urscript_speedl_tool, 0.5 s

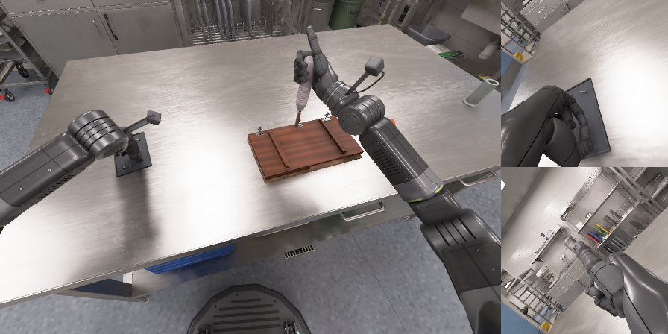R 87 256 502, -96 -5 28, 28 -14 95, 0, tips 66 94 80, 22 36 69, 5 31 62, -11 28 59, -27 38 71. L -320 472 372, 3 100 4, 57 2 -82, 0, tips 18 -39 106, 19 -52 108, 6 -44 71, -10 -41 63, -21 -40 57. Base. Camera 489, 1 81 58, 100 -1 0

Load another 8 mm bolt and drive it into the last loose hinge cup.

speedl(in_tool([0.000, 0.000, 0.000, 0.00, 0.00, 0.00]), a=5) # right
rq_move(255) # right
set_thumb([0.000, 0.000, 0.000]) # right
set_index([0.000, 0.000, 0.000]) # right
set_middle([0.000, 0.000, 0.000]) # right
set_ring([0.000, 0.000, 0.000]) # right
set_little([0.000, 0.000, 0.000]) # right
speedl(in_tool([0.031, -0.012, -0.047, 0.35, 0.12, 0.46]), a=5) # left
rq_move(254) # left
set_thumb([0.000, 0.000, 0.000]) # left
set_index([0.000, 0.000, 0.000]) # left
set_middle([0.000, 0.000, 0.000]) # left
set_ring([0.000, 0.000, 0.000]) # left
set_little([0.000, 0.000, 0.000]) # left
set_base([0.000, 0.000, 0.000])
